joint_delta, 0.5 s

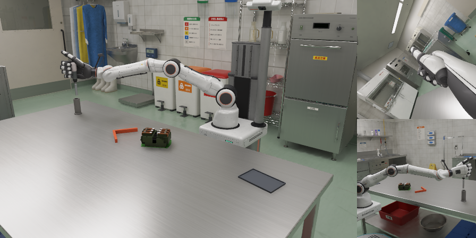R joints 62 58 44 127 32 -54, 645 -798 314, 99 -9 10, -10 -99 9, 0, tips 94 135 113, 31 65 100, 7 65 98, -17 61 93, -41 64 91. Torso joints 325. Base. Camera 1530 902 598, -71 -62 -33, -65 76 -1

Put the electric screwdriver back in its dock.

R495511491534480479501t498501500i500500497m500502497r500501497l500500500 B500500500
